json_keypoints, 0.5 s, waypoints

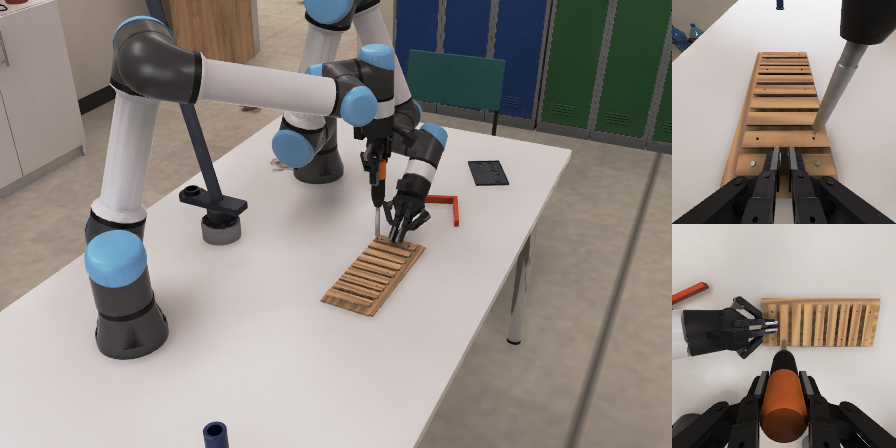R 393 105 222, 2 1 -100, -2 -100 -1, 33. L 431 147 40, -2 -77 -64, -100 2 0, 8. Camera 1014 -1300 1013, -40 76 -52, 89 45 -2
{"right": {"points": [391.4, 103.6, 342.3, 393.8, 131.3, 222.6, 393.0, 78.2, 222.0]}, "left": {"points": [433.4, 238.8, 116.7, 417.2, 147.0, 39.8, 445.5, 146.4, 39.7]}}

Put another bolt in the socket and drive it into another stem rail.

{"right": {"points": [389.7, 104.6, 335.2, 392.1, 123.1, 215.4, 391.6, 88.4, 215.1]}, "left": {"points": [433.3, 237.7, 112.0, 416.6, 146.8, 34.1, 445.6, 146.2, 34.0]}}
